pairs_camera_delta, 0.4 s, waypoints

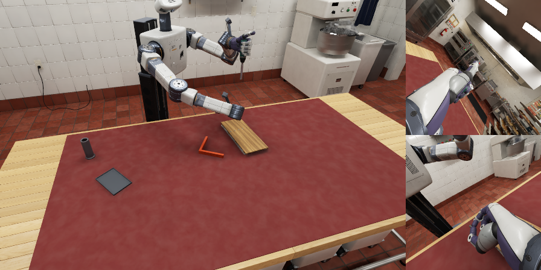R 77 -144 1427, -71 19 68, 52 -52 68, 0, tips 18 41 106, 19 54 107, 7 45 63, -10 43 56, -22 42 51. L 183 -409 1131, -22 56 -80, -97 -6 23, 0, tips 66 -95 79, 22 -44 76, 5 -41 75, -11 -39 74, -29 -45 76. Base. Camera 833, 0 -81 -59

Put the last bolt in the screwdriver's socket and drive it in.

R: position x=+7 y=-14 z=+4 rotation rx=+4.1 ry=+3.2 rz=+9.1 thumb thumb_x=+1 thumb_y=+4 thumb_z=-2 index index_x=+1 index_y=-4 index_z=-2 ring ring_x=+0 ring_y=-1 ring_z=+0 little little_x=+0 little_y=+0 little_z=+1 | L: position x=-1 y=-1 z=+0 rotation rx=+0.2 ry=+0.1 rz=+0.0 thumb thumb_x=-2 thumb_y=-1 thumb_z=+0 index index_x=+0 index_y=+0 index_z=-4 middle middle_x=+0 middle_y=-1 middle_z=-4 ring ring_x=+0 ring_y=-1 ring_z=-3 little little_x=+0 little_y=+0 little_z=-1 | base forward=+0 left=+0 turn_left=+0.0
